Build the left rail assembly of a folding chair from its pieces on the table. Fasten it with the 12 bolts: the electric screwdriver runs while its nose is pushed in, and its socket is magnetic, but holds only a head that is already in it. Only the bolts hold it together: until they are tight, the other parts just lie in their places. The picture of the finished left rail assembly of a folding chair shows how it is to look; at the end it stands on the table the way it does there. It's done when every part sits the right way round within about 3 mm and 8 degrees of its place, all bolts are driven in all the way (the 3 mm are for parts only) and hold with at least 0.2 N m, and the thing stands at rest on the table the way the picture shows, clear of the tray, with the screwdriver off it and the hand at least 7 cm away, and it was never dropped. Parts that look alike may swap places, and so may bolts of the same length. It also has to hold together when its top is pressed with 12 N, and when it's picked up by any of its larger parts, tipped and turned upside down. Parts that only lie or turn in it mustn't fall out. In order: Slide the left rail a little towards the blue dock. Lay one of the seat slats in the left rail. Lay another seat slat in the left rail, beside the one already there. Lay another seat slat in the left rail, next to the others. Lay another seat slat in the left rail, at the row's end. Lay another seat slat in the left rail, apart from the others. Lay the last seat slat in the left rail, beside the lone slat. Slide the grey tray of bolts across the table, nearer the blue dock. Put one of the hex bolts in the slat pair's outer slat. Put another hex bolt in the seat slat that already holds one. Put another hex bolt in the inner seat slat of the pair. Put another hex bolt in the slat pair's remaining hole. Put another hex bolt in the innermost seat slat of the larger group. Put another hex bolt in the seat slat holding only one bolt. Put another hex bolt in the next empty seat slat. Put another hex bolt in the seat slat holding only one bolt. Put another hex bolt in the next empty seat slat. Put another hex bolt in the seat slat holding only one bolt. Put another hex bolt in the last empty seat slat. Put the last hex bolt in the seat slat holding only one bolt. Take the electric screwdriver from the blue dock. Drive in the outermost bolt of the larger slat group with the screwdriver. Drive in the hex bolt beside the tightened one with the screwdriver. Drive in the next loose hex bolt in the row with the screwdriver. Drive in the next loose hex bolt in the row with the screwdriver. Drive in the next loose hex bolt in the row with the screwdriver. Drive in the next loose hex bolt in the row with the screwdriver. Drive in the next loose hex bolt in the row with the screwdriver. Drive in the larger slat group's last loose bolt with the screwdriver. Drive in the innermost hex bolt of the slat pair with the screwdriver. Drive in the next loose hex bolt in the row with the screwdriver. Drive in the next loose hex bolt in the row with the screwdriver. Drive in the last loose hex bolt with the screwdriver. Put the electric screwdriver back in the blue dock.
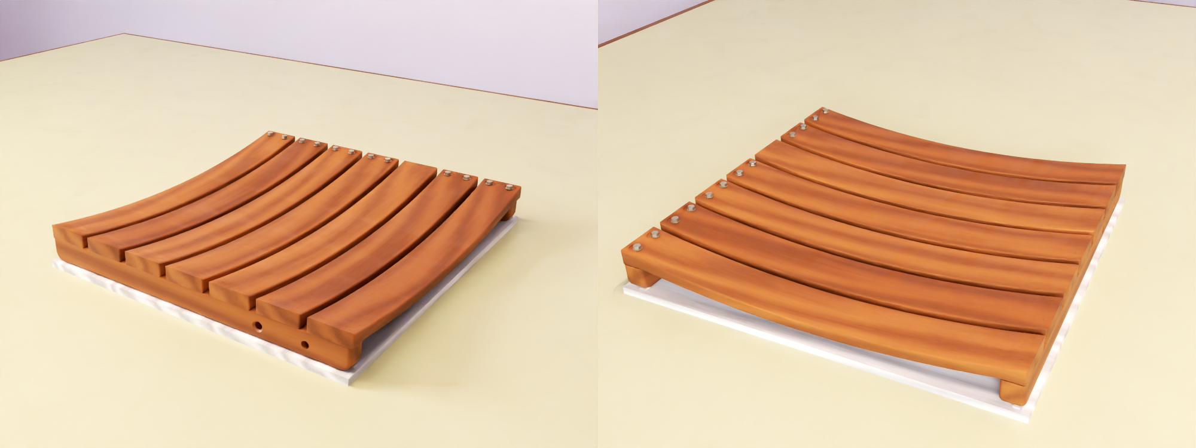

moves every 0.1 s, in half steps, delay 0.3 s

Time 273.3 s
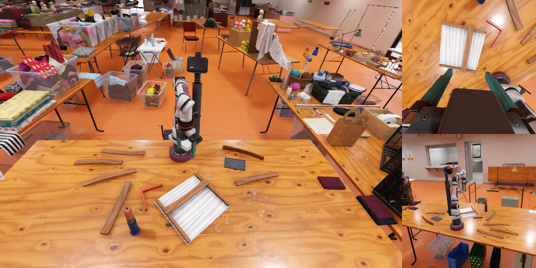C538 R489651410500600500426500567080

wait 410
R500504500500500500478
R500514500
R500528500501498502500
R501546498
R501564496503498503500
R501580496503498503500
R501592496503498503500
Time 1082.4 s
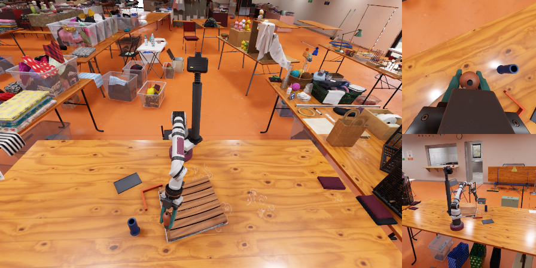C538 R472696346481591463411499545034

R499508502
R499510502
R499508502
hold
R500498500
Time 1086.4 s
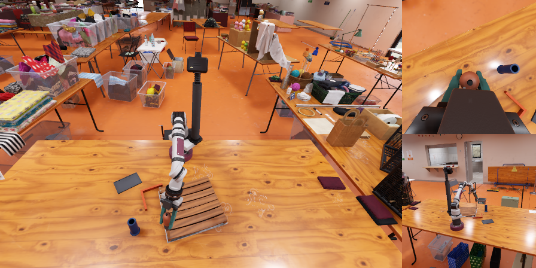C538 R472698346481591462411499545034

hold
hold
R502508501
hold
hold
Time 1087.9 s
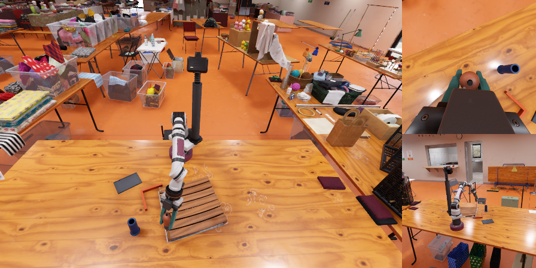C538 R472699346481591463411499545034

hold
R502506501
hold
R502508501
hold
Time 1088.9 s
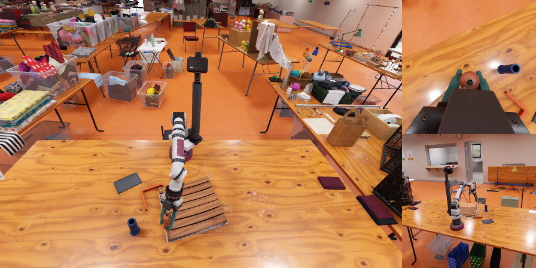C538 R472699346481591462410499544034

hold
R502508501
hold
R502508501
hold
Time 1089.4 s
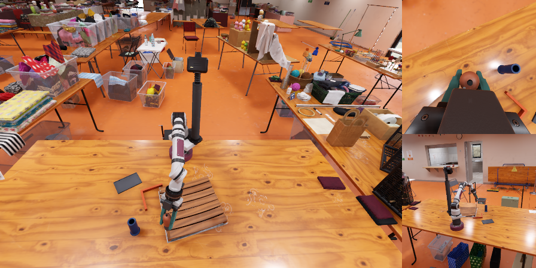C538 R472699346481591463410499545034

hold
hold
R502506501
R502498501
R502492501
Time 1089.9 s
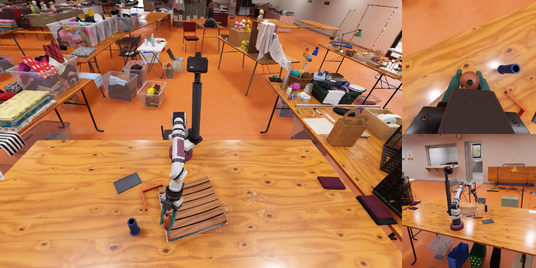C538 R472699346480591463410499545034

hold
hold
hold
hold
hold
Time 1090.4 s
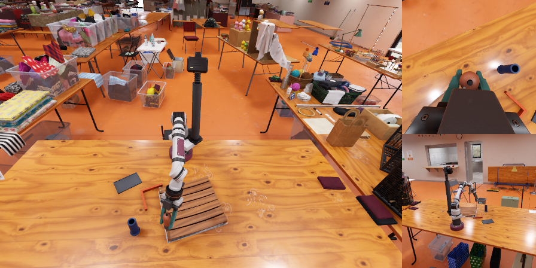C538 R472698346480591463411499545034

R500500500
R498500499
hold
R500496500
R502494501
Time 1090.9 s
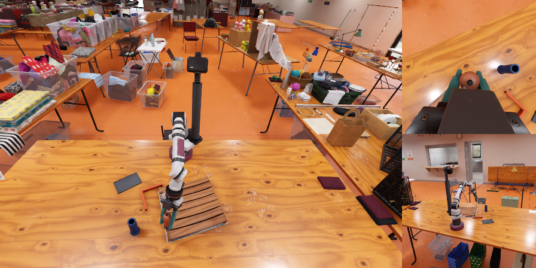C538 R472698346481591463410499545034

R504494501
R503492503
hold
R501492502
R501490502
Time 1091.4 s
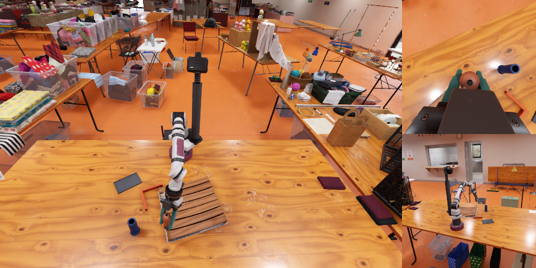C538 R472698346481591463411500545034

hold
hold
hold
hold
hold
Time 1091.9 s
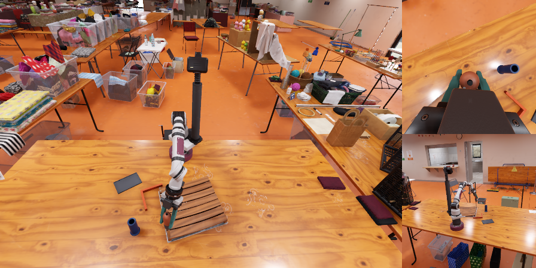C538 R472697346481591462410500545034

hold
hold
hold
hold
R501498502
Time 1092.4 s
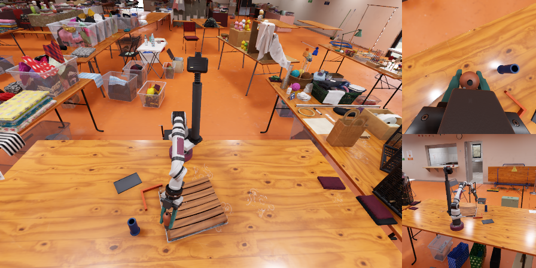C538 R472697346481591462411500545034

R499502502
R498504501
R496506501
R496506501
R496506499
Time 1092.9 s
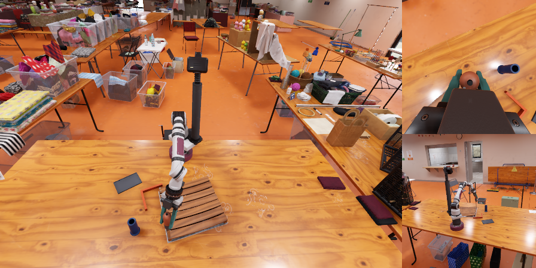C538 R472697346481591462410500545034

R496502499
R498500499
R499500502
R503498503
R504498501
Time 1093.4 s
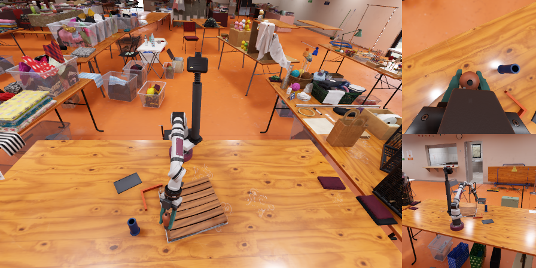C538 R471698346482591463410500545034

R506496502
hold
R504494501
R502494501
hold
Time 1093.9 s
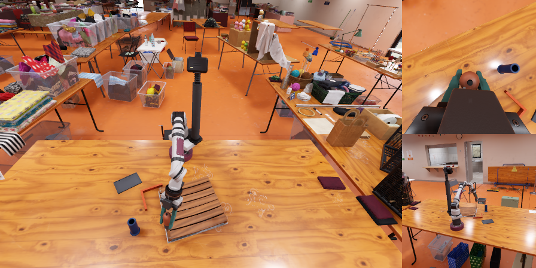C538 R472697347481591463411500545034

hold
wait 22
R499496502
R499492504
R495490509
R490490518
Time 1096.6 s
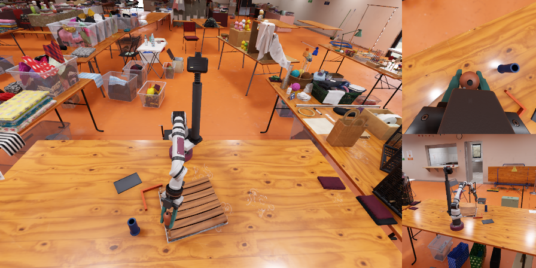C538 R472697347481591463411500545034

R490492518
R491498514
hold
R499498504
hold
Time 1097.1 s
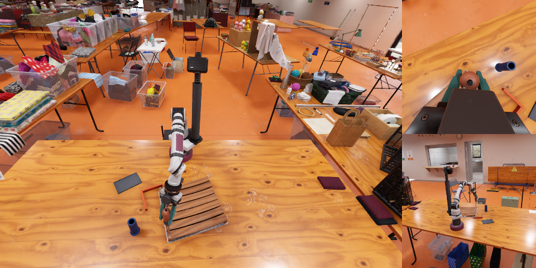C538 R471695350481591463411500545034

R500498500
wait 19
R502500501
R502502501
R502502501
R500502500
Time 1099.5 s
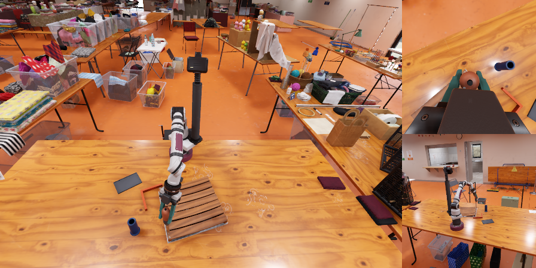C538 R470695351481591463411500545034

hold
R499502502
R498506501
R498508499
R500508500
